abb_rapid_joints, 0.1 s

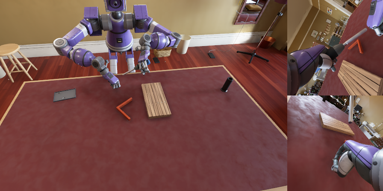R joints 107 46 -91 109 63 -46 19, 515 -68 16, 0 -1 -100, 64 77 -1, 0, tips 18 41 105, 19 54 107, 7 45 63, -10 43 56. L joints 94 55 -60 132 26 -75 32, 555 159 175, 50 26 -83, -79 53 -31, 0, tips 19 -68 115, 22 -74 125, 5 -43 121, -13 -61 121. Torso joints 326. Base. Camera 1339 11 789, -67 12 -73, 15 99 2
T_ROB_R: MoveAbsJ [106.6,46.5,-91.1,109.2,63.3,-46.3,19.0], vmax, fine, tool0;
T_ROB_R: g_MoveTo 0.0;
T_ROB_R: Set_thumb [18.2,40.8,104.9];
T_ROB_R: Set_index [19.4,53.8,106.6];
T_ROB_R: Set_middle [6.6,44.6,63.3];
T_ROB_R: Set_ring [-10.0,43.4,56.1];
T_ROB_L: MoveAbsJ [93.5,54.9,-60.3,131.9,25.8,-75.1,32.0], vmax, fine, tool0;
T_ROB_L: g_MoveTo 0.0;
T_ROB_L: Set_thumb [19.0,-67.6,114.5];
T_ROB_L: Set_index [21.7,-74.4,124.9];
T_ROB_L: Set_middle [5.0,-42.5,121.0];
T_ROB_L: Set_ring [-12.6,-61.2,121.3];
Set_torso [325.7];
Set_base [0.0,0.0,0.0];

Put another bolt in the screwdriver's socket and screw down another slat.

T_ROB_R: MoveAbsJ [106.6,46.7,-90.8,109.6,62.9,-46.4,19.8], vmax, fine, tool0;
T_ROB_R: g_MoveTo 0.6;
T_ROB_R: Set_thumb [18.8,44.7,102.9];
T_ROB_R: Set_index [20.0,49.8,104.5];
T_ROB_R: Set_middle [6.6,44.7,63.2];
T_ROB_R: Set_ring [-10.3,42.8,56.4];
T_ROB_L: MoveAbsJ [93.6,54.9,-60.1,131.9,26.1,-75.2,32.1], vmax, fine, tool0;
T_ROB_L: Set_thumb [22.8,-92.6,94.5];
T_ROB_L: Set_index [21.3,-64.4,123.1];
T_ROB_L: Set_middle [5.0,-35.8,117.3];
Set_base [0.1,-0.2,0.0];
